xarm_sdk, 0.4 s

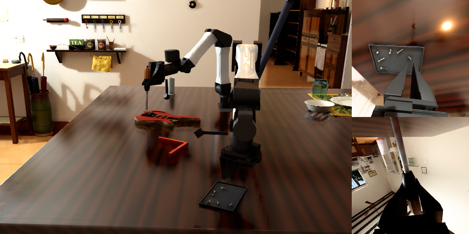R 466 -35 936, 68 73 -8, -73 68 -2, 27. L 153 656 809, 3 3 -100, -55 -84 -5, 14. Camera 263 1599 1262, 4 -96 -28, -100 -4 1
right.set_servo_cartesian([465.7, -34.9, 936.3, -163.3, 85.5, -116.2])
right.set_gripper_position(310)
left.set_servo_cartesian([153.0, 656.4, 809.0, -177.4, -0.4, -33.1])
left.set_gripper_position(160)

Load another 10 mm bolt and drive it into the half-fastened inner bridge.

right.set_servo_cartesian([465.7, -34.8, 936.1, -164.4, 85.4, -117.4])
right.set_gripper_position(192)
left.set_servo_cartesian([149.8, 659.6, 802.4, -179.1, -1.7, -4.0])
